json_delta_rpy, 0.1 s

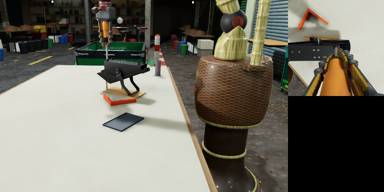R 694 17 269, -1 -2 -100, 91 -42 0, 25. Base. Camera 455 1289 400, 3 -95 -31, -100 -3 1

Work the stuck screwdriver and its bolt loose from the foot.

{"arm": {"grip": 0.05}}
